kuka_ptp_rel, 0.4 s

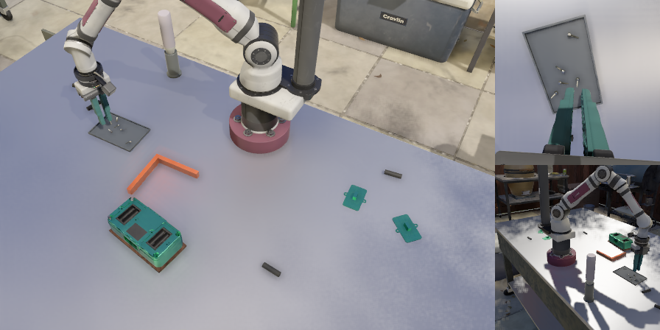R joints 60 42 98 -12 46 35, 216 -368 53, 0 0 -100, 96 -29 0, 10. Camera 783 442 936, -54 -34 -77, -52 86 -1

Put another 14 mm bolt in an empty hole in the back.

PTP_REL {A1 -0.23, A2 0.07, A3 0.50, A4 0.19, A5 -0.67, A6 0.42}
